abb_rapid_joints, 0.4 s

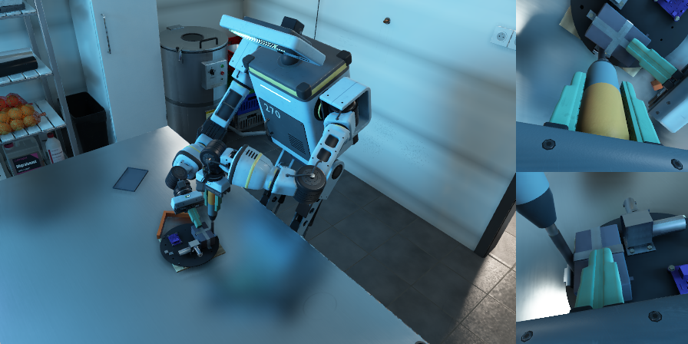R joints 59 1 -38 60 86 -53 106, 568 99 67, 14 92 -36, 99 -15 2, 0. L joints 91 28 -69 92 70 -100 -107, 531 138 170, 3 -1 -100, 25 -97 2, 34. Torso joints 447. Base. Camera 1127 1029 1113, -53 -60 -60, -77 64 5
T_ROB_R: MoveAbsJ [58.7,1.4,-37.9,59.7,85.7,-53.2,105.8], vmax, fine, tool0;
T_ROB_R: g_MoveTo 0.0;
T_ROB_L: MoveAbsJ [91.2,28.0,-68.5,91.7,70.3,-100.0,-107.0], vmax, fine, tool0;
T_ROB_L: g_MoveTo 33.8;
Set_torso [447.2];
Set_base [0.0,0.0,0.0];

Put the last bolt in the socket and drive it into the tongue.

T_ROB_R: MoveAbsJ [58.7,1.3,-39.3,57.6,83.7,-53.2,106.5], vmax, fine, tool0;
T_ROB_L: MoveAbsJ [92.2,27.9,-67.6,91.9,71.3,-101.0,-106.8], vmax, fine, tool0;
T_ROB_L: g_MoveTo 0.0;
Set_base [0.0,0.2,0.0];
